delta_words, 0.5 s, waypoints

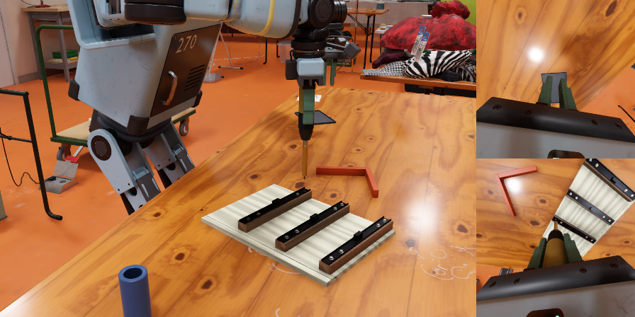R 138 271 917, 1 100 0, -4 0 -100, 32. L 278 315 1442, 0 100 0, -100 0 6, 14. Base. Camera 471, -1 37 93, 100 2 0

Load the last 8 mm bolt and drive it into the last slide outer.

R right 1 down 19 near 1 close 32 L right 0 tipaway 0 B500500500
